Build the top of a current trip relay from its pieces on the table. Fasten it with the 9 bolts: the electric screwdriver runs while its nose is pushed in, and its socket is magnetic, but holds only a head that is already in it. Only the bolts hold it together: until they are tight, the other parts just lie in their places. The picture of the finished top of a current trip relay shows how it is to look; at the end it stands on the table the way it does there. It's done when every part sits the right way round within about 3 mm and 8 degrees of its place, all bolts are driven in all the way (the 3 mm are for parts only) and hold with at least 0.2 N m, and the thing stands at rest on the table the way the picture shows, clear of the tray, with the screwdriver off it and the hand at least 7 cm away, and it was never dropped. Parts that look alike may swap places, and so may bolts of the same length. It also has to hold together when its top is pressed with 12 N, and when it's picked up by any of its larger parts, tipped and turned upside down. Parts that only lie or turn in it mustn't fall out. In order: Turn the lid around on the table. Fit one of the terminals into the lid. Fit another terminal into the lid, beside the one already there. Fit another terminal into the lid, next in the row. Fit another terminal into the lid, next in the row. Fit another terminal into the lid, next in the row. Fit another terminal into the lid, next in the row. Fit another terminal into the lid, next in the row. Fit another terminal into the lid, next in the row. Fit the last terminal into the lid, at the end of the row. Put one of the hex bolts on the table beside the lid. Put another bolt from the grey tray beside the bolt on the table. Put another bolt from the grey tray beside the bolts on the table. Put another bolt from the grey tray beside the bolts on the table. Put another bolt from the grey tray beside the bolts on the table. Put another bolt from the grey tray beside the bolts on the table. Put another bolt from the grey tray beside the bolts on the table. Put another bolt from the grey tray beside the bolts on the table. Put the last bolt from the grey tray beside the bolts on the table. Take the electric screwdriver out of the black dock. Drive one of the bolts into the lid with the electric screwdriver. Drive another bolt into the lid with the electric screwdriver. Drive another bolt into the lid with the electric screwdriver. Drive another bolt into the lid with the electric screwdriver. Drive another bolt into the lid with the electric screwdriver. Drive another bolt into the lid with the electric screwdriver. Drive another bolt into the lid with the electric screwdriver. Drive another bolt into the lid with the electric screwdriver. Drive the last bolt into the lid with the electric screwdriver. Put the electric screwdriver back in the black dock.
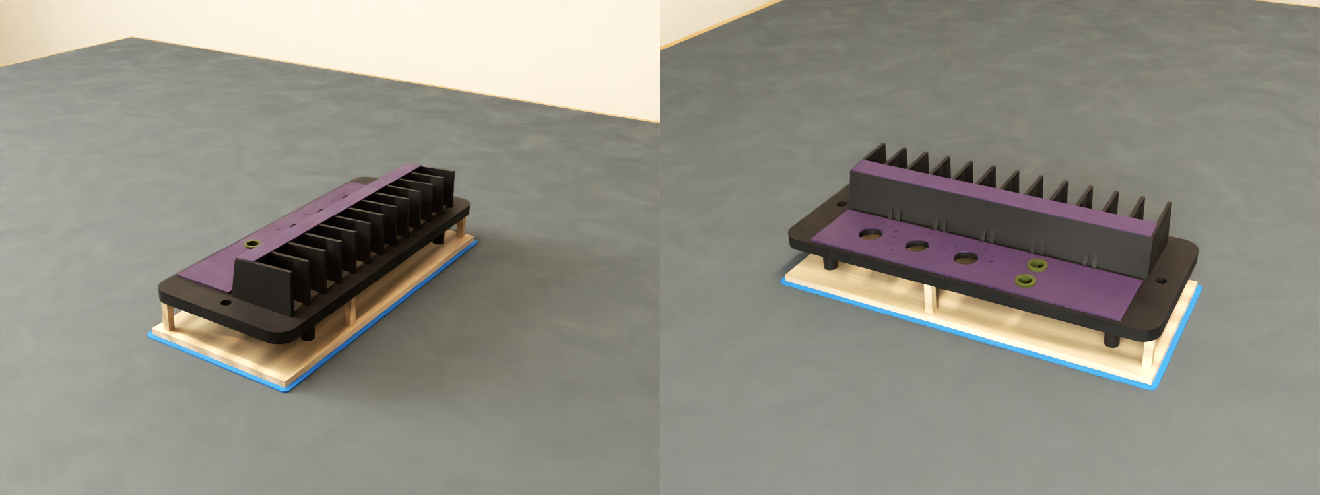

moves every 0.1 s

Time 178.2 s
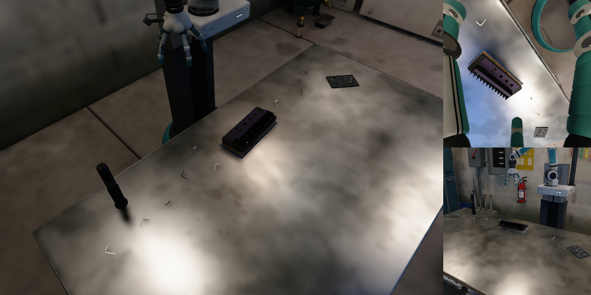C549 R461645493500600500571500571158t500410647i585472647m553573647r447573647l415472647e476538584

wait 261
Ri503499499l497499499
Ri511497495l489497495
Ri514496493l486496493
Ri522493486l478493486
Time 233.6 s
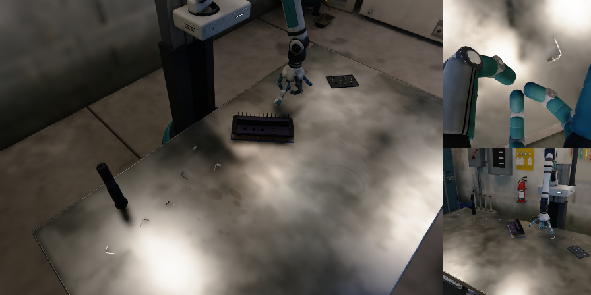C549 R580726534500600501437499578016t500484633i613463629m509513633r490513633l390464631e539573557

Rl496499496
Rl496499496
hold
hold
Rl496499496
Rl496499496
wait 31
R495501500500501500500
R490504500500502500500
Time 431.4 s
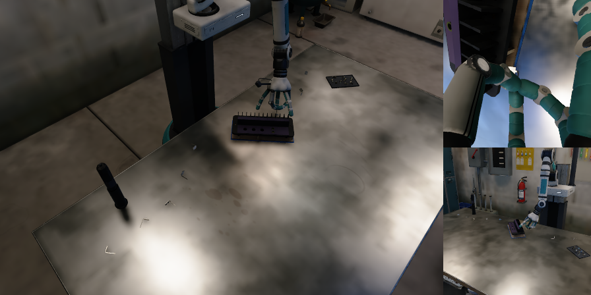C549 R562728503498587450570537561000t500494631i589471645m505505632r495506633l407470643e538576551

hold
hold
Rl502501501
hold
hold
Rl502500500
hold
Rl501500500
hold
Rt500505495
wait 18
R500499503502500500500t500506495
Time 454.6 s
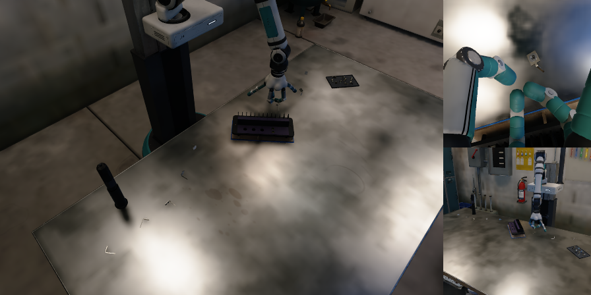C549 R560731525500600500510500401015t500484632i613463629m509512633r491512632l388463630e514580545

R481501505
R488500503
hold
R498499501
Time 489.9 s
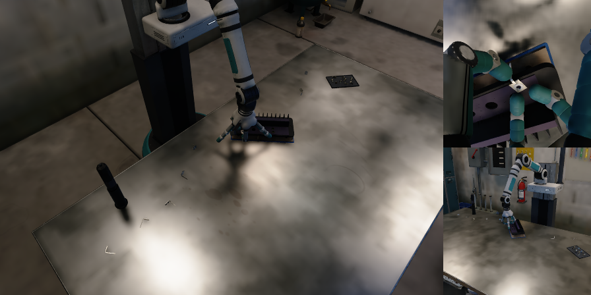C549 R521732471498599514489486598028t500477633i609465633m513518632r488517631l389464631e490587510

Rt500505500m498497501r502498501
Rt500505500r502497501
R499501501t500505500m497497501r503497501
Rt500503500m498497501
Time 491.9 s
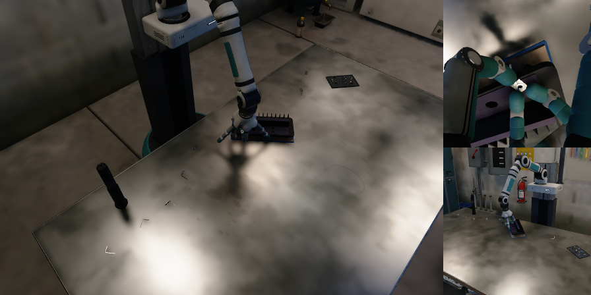C549 R521732471496598522489478597017t500485632i607465635m511515632r490513632l395465636e489590508

Ri498501502m497496497l502501502
Rt500506496i497501502m496495497r503496497l503502502
R499499502t500507495i495501504m496495496l505502504
Rm496494496r504496497l502501502
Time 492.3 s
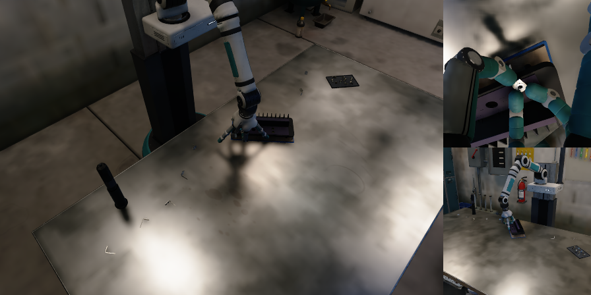C549 R521732471496598522489478597016t500485632i603467638m510514632r490511631l400466640e489589509

Ri495501503r504497497l500501500
R496498502t500506496i499501501m497495497r503498498l499501500
R495498502499500500500t500505496m497496497
R496499502495500499500t500505497i498501501r502499499l503502502
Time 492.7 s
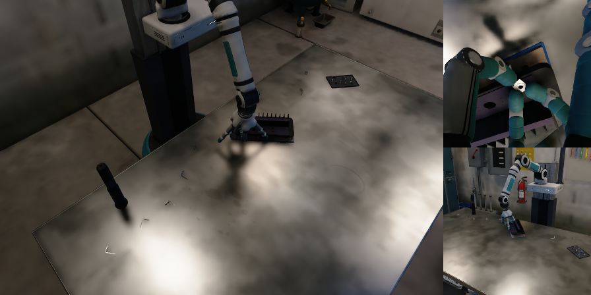C549 R520732471496598520489480597015t500485632i601468639m510514632r491511631l399466639e489589509

R498500502492500499500i499500501m497497498l503502502
R499500502494499499500t500504497
R500501501t500504497i501500500m498497498r502500499
Rt500501499i504499497m499499499r501501500l496500498
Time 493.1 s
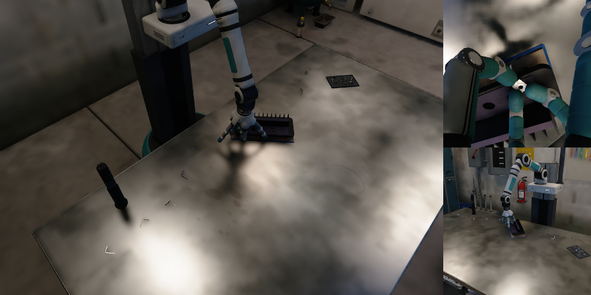C549 R520732471497599513488486598015t500486632i600468640m510514632r491511631l402467641e489586510

R499501501500500500500t500496500i509497493m501501500r499504501l492499494
Rt500494501m501502501r497506502l486497489
Rt500494501m502503501l487497489
Rr497506502
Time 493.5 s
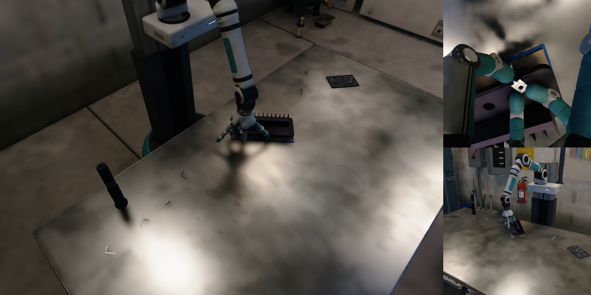C549 R520732471497599513488486598021t500480633i608465634m511515632r489514631l389464631e489586510

Ri504499496m502504502r497505502l496499496
R500500500t500496500i504499496m504507502r495508502l499500499
R500501499m505507502r495508502
R499501499i502499498m505507502r495507502
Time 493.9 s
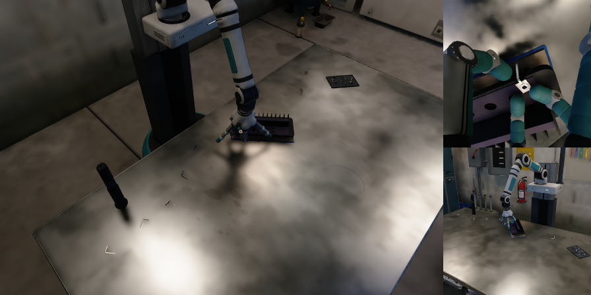C549 R520732470497599513488486598032t500476633i608465633m514520632r486520632l387464629e489586510

hold
R499499501
R500498501i504499496
R500495501
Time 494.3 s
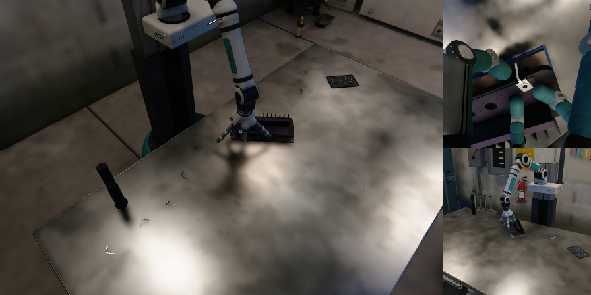C549 R521732470497599514488486598037t500476633i608465634m517523634r484522633l387464629e489586510

R500493501m500500501r499502501
R501491501i505498496m498497499r500501501
R502491501r502497500
R503490500i504499496r502496499
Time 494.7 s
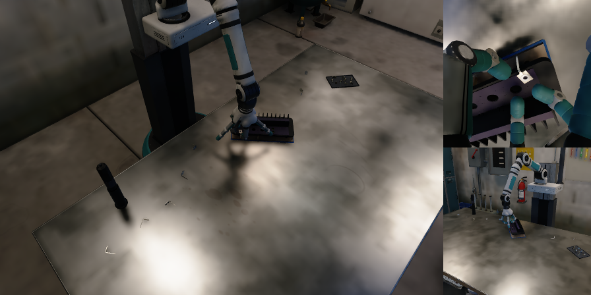C549 R521729470497599513488486598036t500476633i611464631m515521633r484523634l387464629e489584511

R503490500i502499498
Rr501498499
R500498501
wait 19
Rt500501500m499499500r501499500
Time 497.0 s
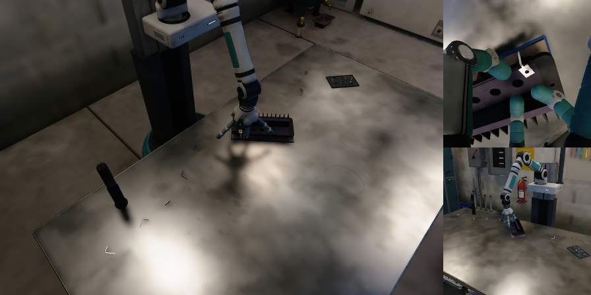C549 R522727470497599513488486598034t500476633i613463629m515521633r485520633l387464629e489583512

R498501501t500501499m499499499r501499499l501500501
R496503502t500504497i498501502m498497498r502497498l503501503
R493506503t500506496i495502505m497495497r504495497l506502505
R491509503500499500500t500506497i494502505m497495497l506502505
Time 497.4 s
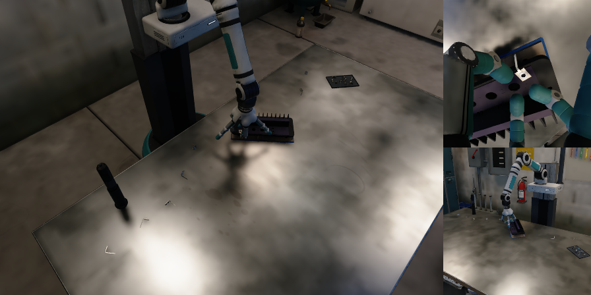C549 R521728471497599513488486598027t500479631i611464631m513518631r487518631l389464631e489583512

R493510502t500498502i501500499m500501501r499501501l498499498
R496509502r498503502
R498506501
R499504502m501501501
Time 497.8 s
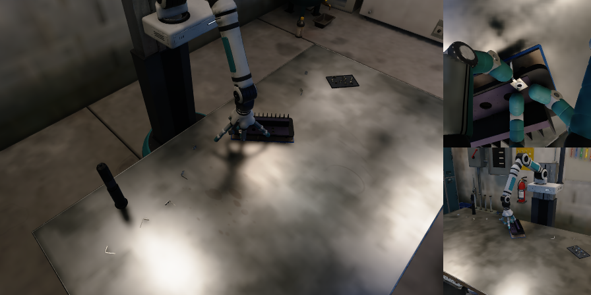C549 R519732471497599514488486598027t500478632i611464630m513518632r487516631l388464630e489585510

Ri501499499r499503502
hold
Rr498504502
Rt500501500r499502502
Rt500505500m498497500r502498501
Rm498496500
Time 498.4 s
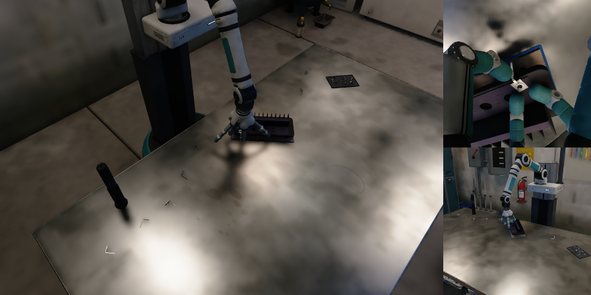C549 R519732471498599514488486598027t500478633i613463629m513518632r488516632l387463629e489586510

Rt500505500m497496500r503497501
Rt500504500m497497501r503498501
Rm497497501
Rt500502498m499499499r501500499l501501501
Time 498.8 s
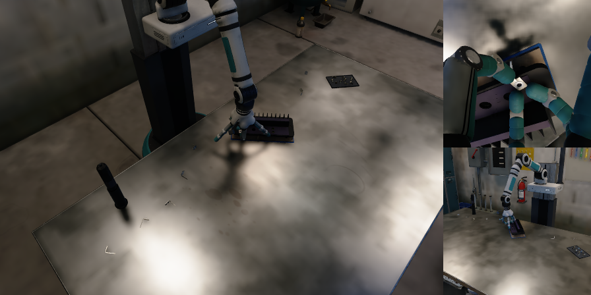C549 R519732472497599514488486598019t500483633i613463629m511515633r490513632l387463629e489585510

Rt500505495i497501503m497497496r503497497l505502504
Rt500508493i494502505m496495495r504495495l506502505
Ri494502505
Ri494502505m495494496l506502505
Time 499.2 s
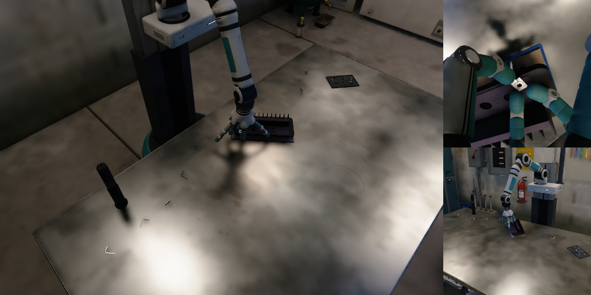C549 R519732472498599513488486598019t500483632i609464633m511515632r490514632l390463631e489586510

Ri494502505l506503505
Ri494502505l506503505
R498501501502500501500i494502504l506503505
R498501501504499501500i495502503l506503505
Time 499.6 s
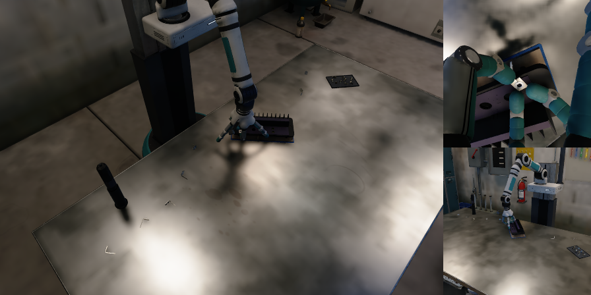C549 R519732472497599514488485598019t500483632i601467639m511515632r490513632l394464635e489586510

R498501501506499501500l506503504
R499501501506499501500i495502503l506504504
R499501501504500501500i494502503r505494496l506504504
Rt500507495i494502503l506504504
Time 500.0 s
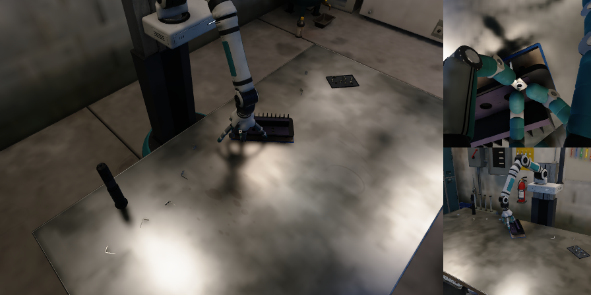C549 R519732471496598521489479597019t500483632i596469642m511515632r489514632l399465637e489588508

R498500502501499500500i495502502m496493495
R498499502t500507496i496502502l505504504
R498498501
Rr504494495l505504503
